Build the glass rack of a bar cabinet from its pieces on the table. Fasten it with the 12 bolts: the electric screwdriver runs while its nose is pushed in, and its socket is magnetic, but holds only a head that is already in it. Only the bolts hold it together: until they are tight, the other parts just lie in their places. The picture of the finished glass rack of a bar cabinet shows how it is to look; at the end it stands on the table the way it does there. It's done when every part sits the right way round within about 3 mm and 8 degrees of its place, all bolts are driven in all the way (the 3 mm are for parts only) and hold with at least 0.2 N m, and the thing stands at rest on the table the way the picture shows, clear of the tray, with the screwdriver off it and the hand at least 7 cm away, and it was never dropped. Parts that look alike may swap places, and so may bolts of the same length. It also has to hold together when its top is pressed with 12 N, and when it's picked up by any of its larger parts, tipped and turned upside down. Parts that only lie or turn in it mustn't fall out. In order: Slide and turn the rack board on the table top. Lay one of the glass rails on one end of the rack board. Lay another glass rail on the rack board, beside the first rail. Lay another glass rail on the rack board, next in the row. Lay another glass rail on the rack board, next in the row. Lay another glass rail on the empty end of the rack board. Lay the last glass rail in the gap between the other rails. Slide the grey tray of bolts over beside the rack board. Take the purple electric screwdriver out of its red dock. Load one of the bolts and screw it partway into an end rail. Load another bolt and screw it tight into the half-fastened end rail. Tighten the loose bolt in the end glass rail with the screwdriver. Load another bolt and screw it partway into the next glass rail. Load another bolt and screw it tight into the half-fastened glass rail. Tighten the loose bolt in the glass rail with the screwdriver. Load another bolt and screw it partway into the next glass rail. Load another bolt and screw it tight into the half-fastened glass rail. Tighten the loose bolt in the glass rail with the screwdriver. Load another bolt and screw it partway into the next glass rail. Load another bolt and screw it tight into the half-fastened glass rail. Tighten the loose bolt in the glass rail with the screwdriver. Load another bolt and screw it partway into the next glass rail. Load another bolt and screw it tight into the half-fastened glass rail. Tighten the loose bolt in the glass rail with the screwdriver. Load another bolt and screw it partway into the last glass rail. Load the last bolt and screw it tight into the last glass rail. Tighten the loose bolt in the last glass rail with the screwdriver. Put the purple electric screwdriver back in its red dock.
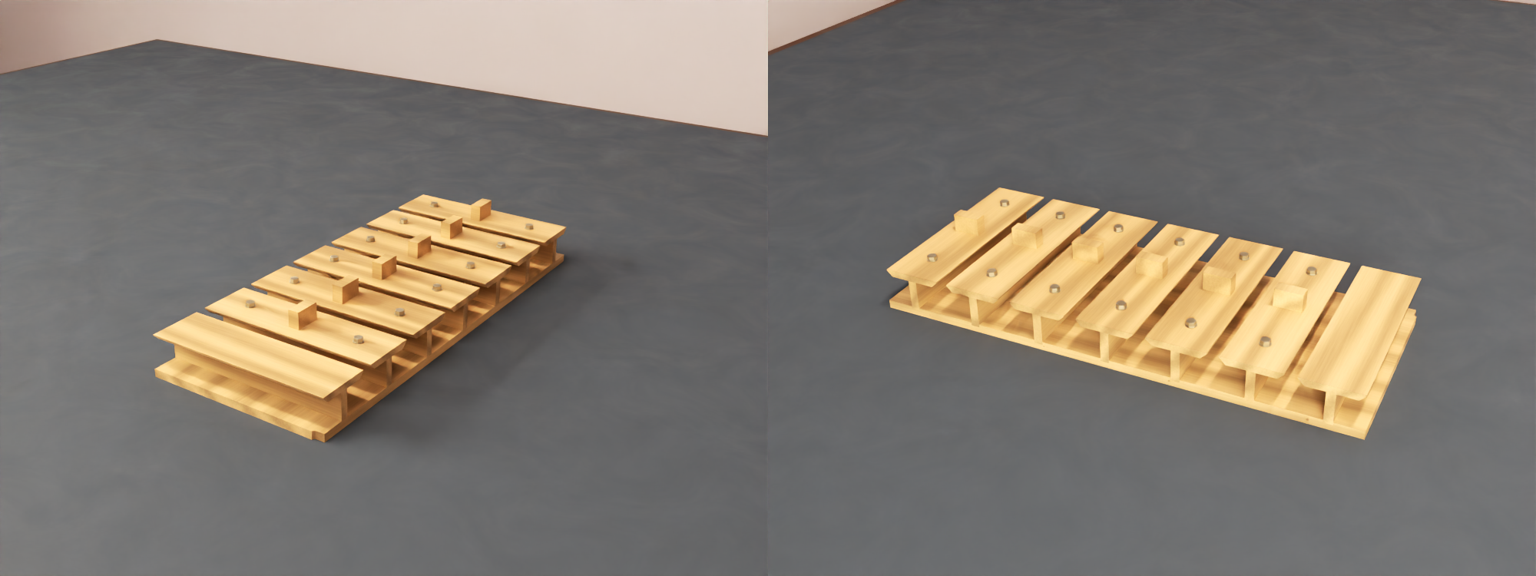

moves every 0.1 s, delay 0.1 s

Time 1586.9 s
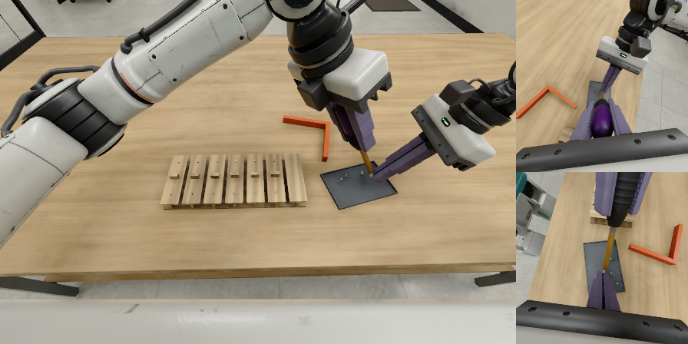C555 R565599312461592498500502600002e630547250 L545570314554584500546471416031e440546302

hold
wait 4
L500500498
L499498498
L496494499
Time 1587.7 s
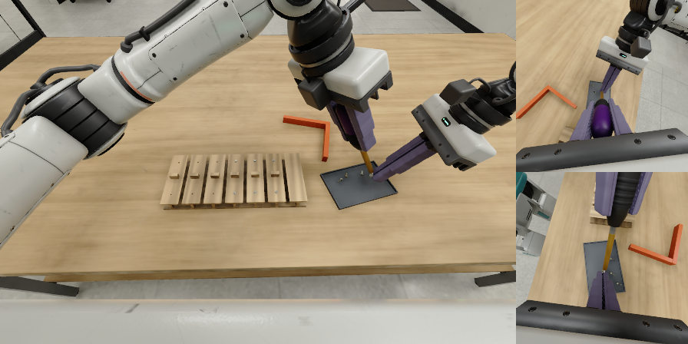C555 R565599312461592498500502600002e631547250 L545569314553585500546471416031e441546302

L493489499
L492487500500500500500
L494489501
L496493501
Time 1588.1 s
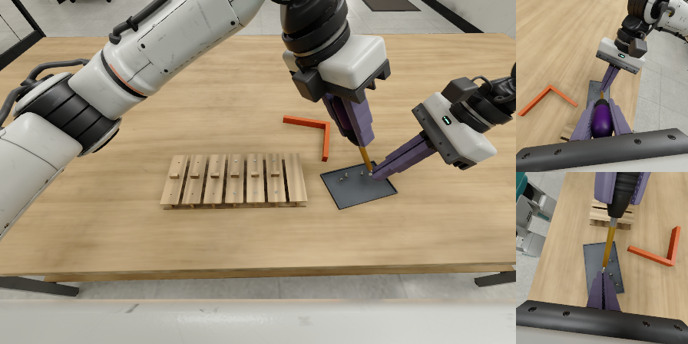C555 R564598312460592498500502600002e631547250 L542566314554584500545471416031e439544302

hold
L500498500
hold
hold
